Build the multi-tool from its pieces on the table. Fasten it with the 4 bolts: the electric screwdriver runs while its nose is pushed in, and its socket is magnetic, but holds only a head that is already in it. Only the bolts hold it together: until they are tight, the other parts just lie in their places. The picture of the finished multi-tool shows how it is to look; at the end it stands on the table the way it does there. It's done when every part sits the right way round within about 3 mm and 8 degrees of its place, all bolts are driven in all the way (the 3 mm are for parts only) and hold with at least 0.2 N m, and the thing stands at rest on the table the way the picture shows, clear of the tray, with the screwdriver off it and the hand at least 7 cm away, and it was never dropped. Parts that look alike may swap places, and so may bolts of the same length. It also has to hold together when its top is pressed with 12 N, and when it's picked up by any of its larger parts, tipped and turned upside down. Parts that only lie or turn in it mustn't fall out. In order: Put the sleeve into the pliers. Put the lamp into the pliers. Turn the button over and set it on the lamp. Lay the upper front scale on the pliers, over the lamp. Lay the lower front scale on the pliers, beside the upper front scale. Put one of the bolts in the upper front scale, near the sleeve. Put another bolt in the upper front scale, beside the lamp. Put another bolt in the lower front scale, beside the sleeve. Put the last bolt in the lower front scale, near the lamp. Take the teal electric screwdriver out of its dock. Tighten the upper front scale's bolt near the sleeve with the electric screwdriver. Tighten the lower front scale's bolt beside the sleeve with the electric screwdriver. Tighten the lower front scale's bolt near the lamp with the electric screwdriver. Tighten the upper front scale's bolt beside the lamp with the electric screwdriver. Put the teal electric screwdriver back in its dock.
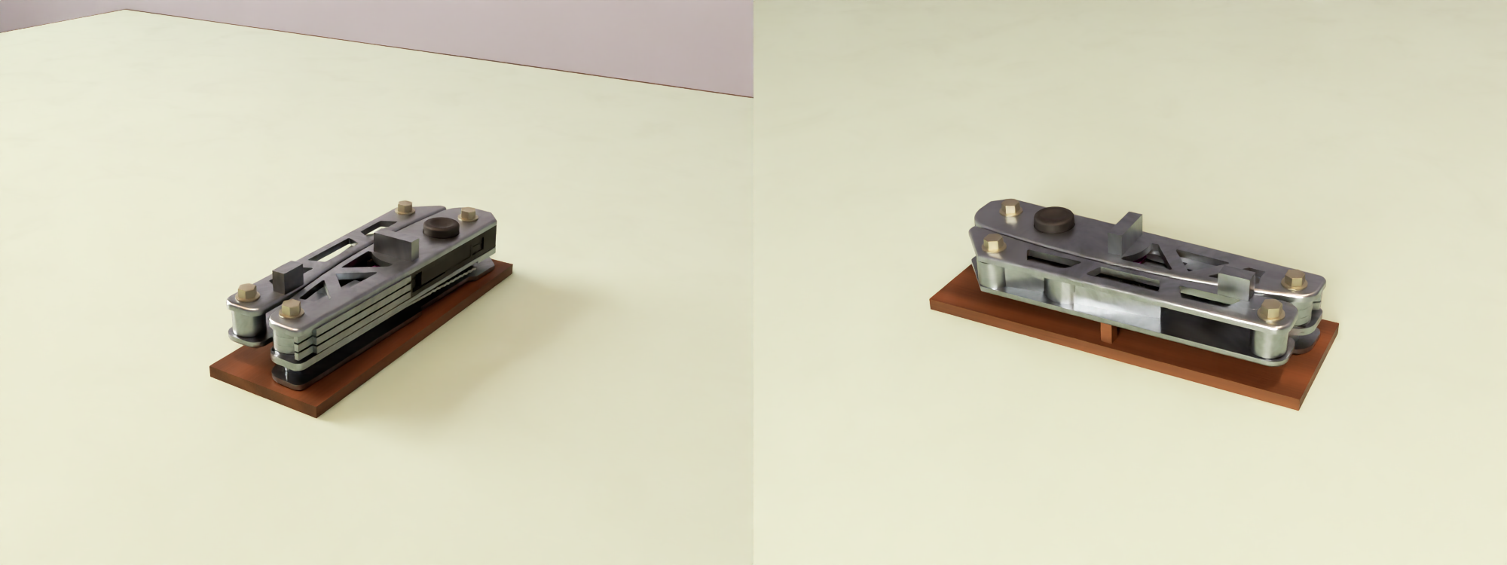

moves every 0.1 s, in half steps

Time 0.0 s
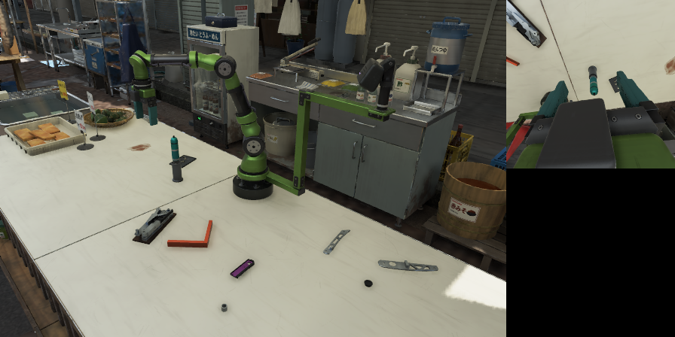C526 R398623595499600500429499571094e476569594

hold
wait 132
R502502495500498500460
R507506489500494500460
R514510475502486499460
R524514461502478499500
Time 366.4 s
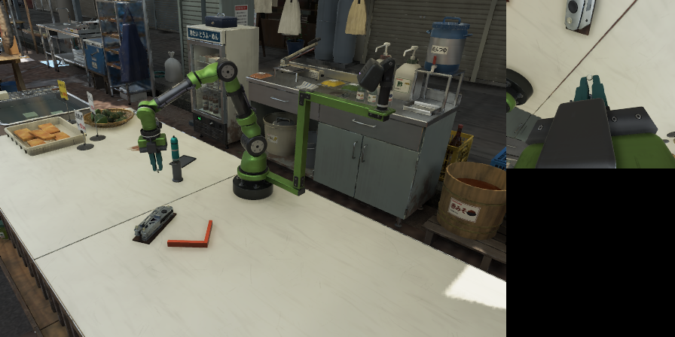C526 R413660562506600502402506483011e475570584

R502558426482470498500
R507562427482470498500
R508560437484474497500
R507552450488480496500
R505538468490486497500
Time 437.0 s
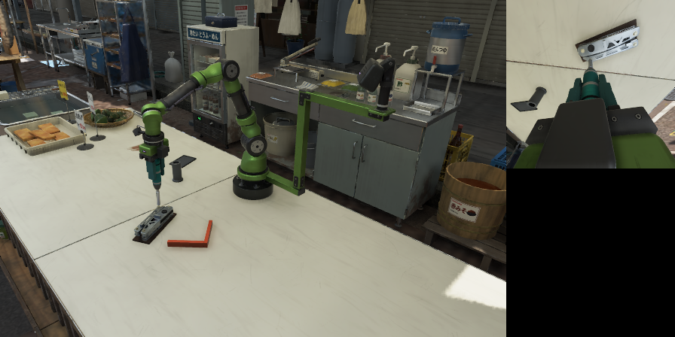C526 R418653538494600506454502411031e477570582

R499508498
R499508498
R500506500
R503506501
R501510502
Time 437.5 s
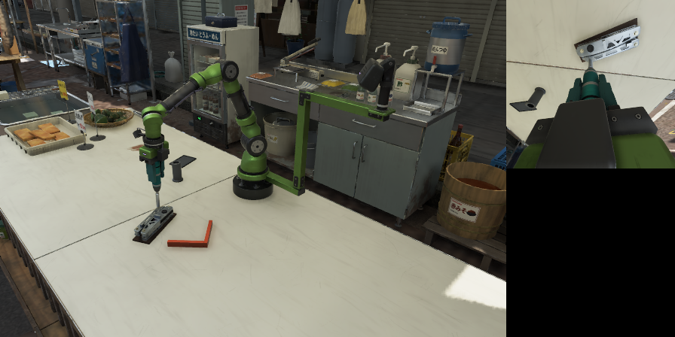C526 R418655538493600506454502411031e476570582

R501510502
R503510501
R503510503501500497500
R505510502
hold
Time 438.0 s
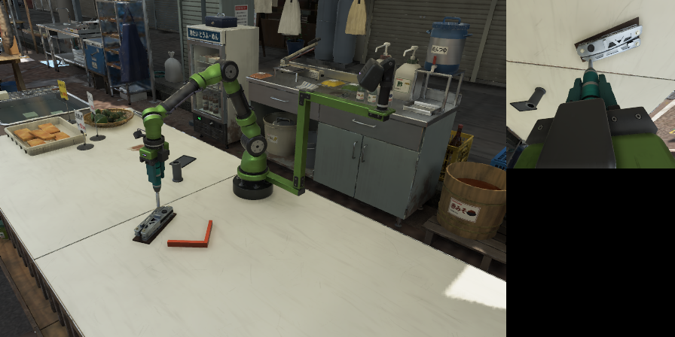C526 R418656538493600507454503411031e476570582

R501508502
R499504503497500497500
R498502505493500494500
R497500508493500494500
R497502508493500494500
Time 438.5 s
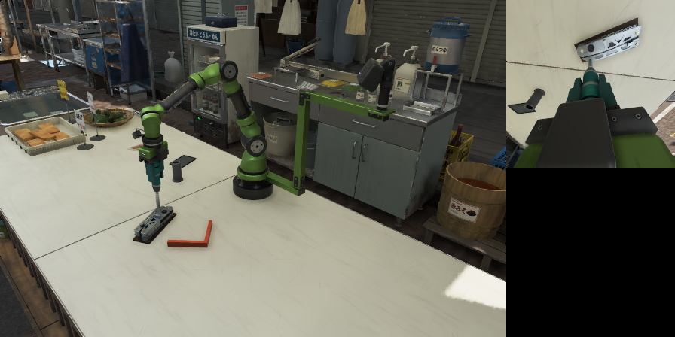C526 R417656539496600504454501411031e476570583

R495502508493500494500
R497502508494500496500
R497500503497500497500
hold
hold
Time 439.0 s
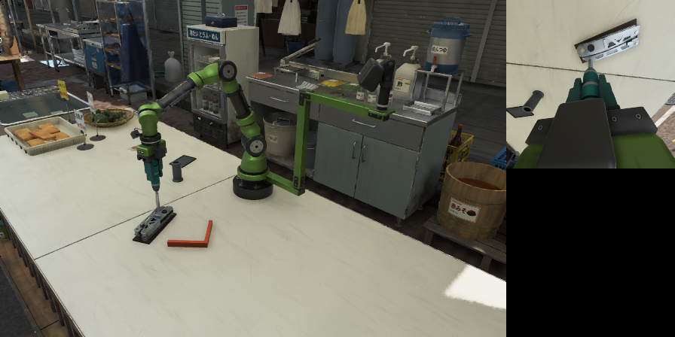C526 R416656541499600500454499411031e475570584

R502502499
R503502501
R503502503
R501502504
R500502504
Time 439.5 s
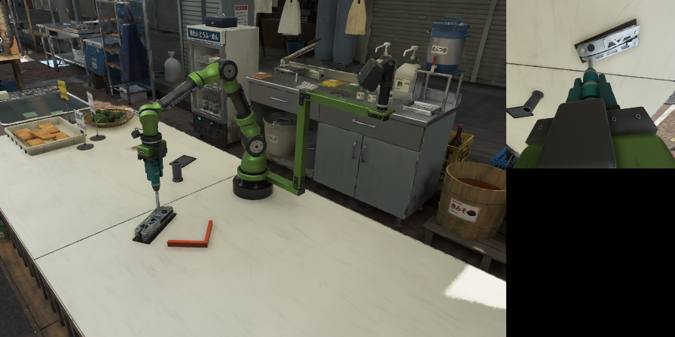C526 R416656541498600499454498411031e475570584

R497502503
R496502500
R495504498
R497504497
R501502497
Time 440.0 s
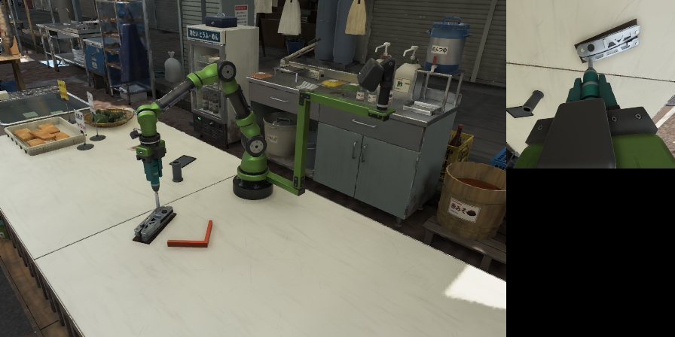C526 R416656541500600500454500411031e474570584

R503502497
R504504500
R503504503
R501504502
R498504501
